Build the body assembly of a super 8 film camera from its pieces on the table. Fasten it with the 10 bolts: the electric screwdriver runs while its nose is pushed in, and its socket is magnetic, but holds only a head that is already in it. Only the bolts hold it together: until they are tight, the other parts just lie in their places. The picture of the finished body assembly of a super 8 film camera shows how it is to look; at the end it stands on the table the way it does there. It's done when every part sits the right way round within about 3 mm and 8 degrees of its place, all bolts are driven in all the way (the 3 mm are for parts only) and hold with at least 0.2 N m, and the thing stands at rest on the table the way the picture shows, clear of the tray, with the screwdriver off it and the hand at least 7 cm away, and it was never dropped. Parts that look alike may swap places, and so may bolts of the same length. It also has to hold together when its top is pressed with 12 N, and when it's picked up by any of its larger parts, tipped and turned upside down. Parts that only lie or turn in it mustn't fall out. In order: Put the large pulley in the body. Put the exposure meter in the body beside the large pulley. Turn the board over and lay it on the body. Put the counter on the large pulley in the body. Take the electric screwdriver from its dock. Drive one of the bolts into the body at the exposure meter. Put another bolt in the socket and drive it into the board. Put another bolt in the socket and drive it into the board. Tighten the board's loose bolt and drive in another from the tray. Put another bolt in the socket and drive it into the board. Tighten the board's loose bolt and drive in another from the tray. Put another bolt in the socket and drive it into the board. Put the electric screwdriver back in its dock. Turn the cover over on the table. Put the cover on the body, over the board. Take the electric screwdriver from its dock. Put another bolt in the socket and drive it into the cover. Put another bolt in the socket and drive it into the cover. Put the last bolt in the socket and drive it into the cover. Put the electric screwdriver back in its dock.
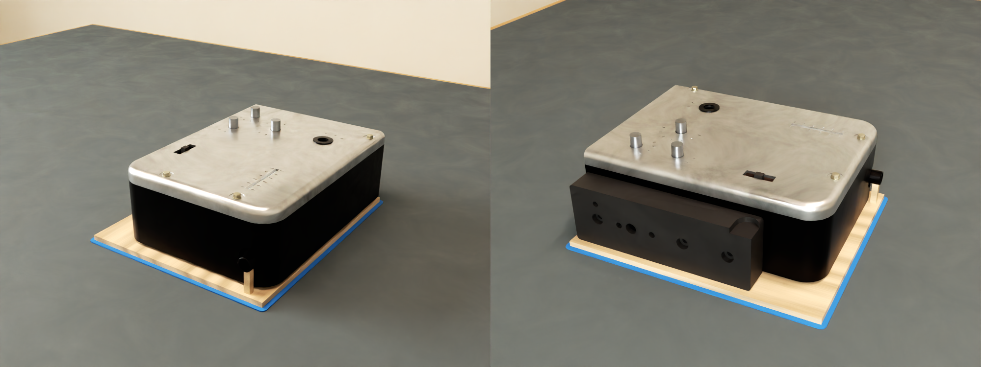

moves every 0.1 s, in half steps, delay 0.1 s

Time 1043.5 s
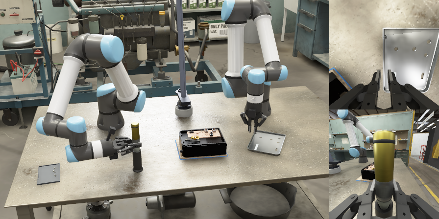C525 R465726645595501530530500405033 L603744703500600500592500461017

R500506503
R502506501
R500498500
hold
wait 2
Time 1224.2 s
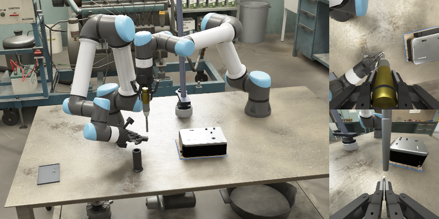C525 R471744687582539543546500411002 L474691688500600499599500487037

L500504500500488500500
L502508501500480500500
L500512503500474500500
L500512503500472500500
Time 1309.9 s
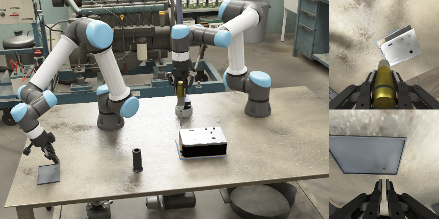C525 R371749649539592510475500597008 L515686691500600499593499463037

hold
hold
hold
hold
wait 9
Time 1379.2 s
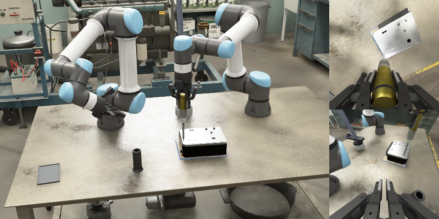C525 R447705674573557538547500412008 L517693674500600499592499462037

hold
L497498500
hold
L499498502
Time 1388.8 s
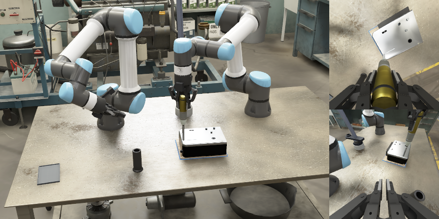C525 R447705674573557538547500412008 L517696674500600499592499462037

hold
hold
hold
hold
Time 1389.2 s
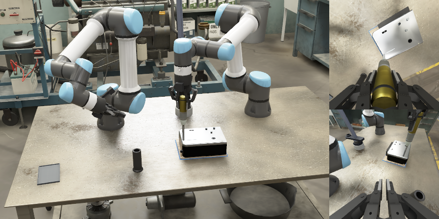C525 R447705674573557538547500412008 L517696674500600499592499462037

hold
hold
hold
L499508502
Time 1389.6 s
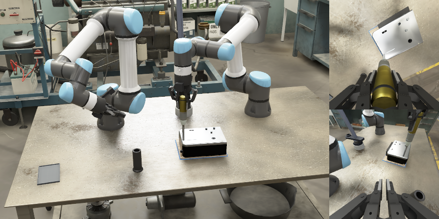C525 R447705674573557538547500412008 L517696674500600499592499462037

hold
L500506500
hold
hold
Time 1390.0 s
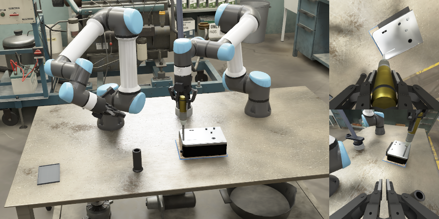C525 R447705674573557538547500412008 L517696674500600499592499462037

hold
L499508502
hold
hold
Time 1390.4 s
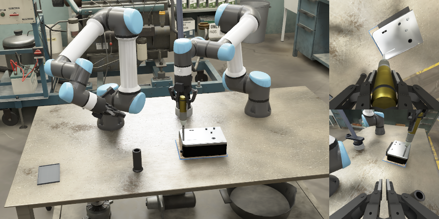C525 R447705674573557538547500412008 L517696674500600499592499462037

hold
L500506500
hold
hold
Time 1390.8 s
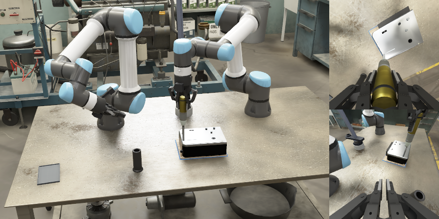C525 R447705674573557538547500412008 L517697674501600499592499462037

hold
L500508500
hold
hold
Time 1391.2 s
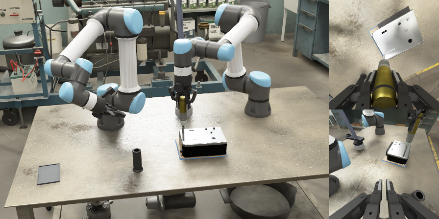C525 R447705674573557538547500412008 L517697673500600499592499462037

hold
hold
L499506502
hold
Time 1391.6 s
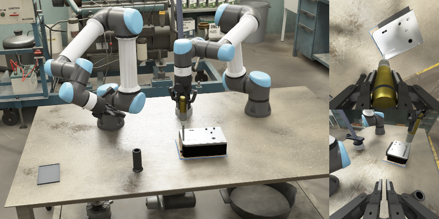C525 R447705674573557538547500412008 L517697673500600499592499462037

hold
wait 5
L500498500
L499488502
L499472502
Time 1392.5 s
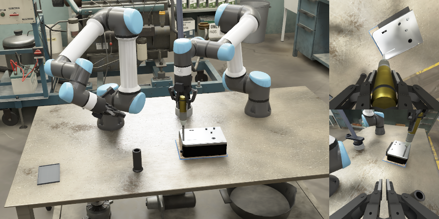C525 R447705674573557538547500412008 L517696673501600499592499462037

L497452500
L500448497
L501464496
L501480498
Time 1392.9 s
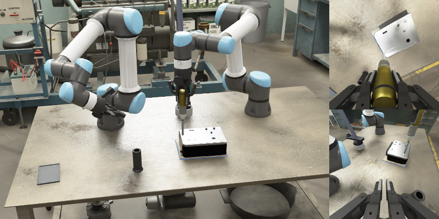C525 R447705674572557538547500412008 L516687673500600499592500462037

hold
L500496500
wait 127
R500494500 L496498499
R500476500 L483498499500496500500
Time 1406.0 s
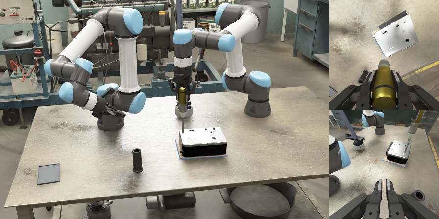C525 R447705674573557538547500412008 L516686673500600499592500462037

R512464494505498494500 L464500498500490500500
R540466481514488475500 L442500496500486500500
R566476470523482460500 L425502495500482500500
R579490463531480450500 L416504494500478500500
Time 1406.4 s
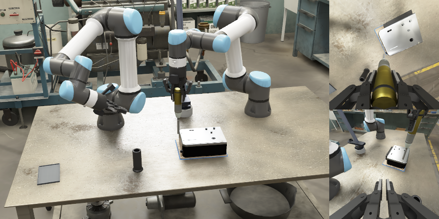C525 R452698671576546546552500414008 L507687673500600499595499470037

R581500461532484452540 L416504494502480501500
R572510462529490459540 L429504493502482501500
R560512468524494468540 L445502493500486503500
R540510478519498479515 L464500495500490503500
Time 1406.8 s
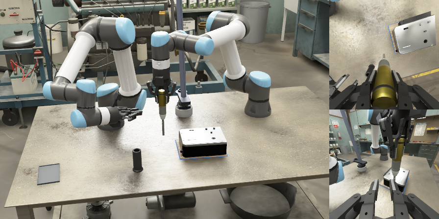C525 R469698663579512560561500421052 L490688671501600500599499484037

R524508486513500487500 L480500497
R510504493 L491498498499498502500
hold
R500500500
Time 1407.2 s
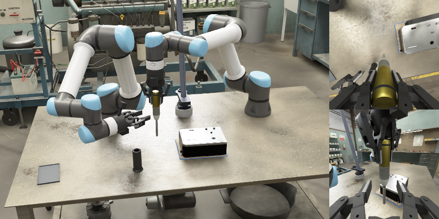C525 R473699661579501562562501421056 L486688671500600500599500488037

hold
hold
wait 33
R506500505
R519500512
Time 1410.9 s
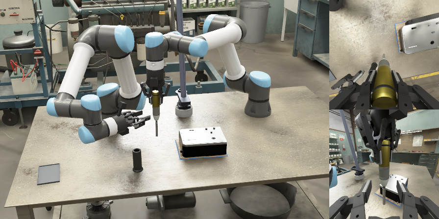C525 R473699661579501561561501421056 L486688671499600500599501487037

R531502522
R537502531
R542502535
R541502532
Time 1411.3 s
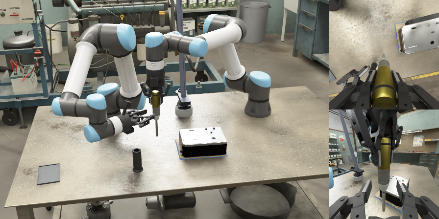C525 R480700666579501561561501421056 L486688671499600500599501487037

R533502526
R524500518
R513498510
R505500504
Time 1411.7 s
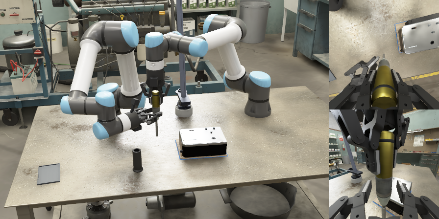C525 R487700671579501561561501421056 L486688671499600500599501487037

R502500501
hold
R500500500500500500460
R500500500500500500460
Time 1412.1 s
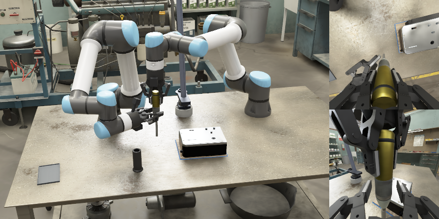C525 R487700671579501561561501421056 L486688671499600500599501487037

R500500500500500500460
R500500500500500500490
R500500500500500500490
R500500500500500500490
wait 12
L500500500500500500520
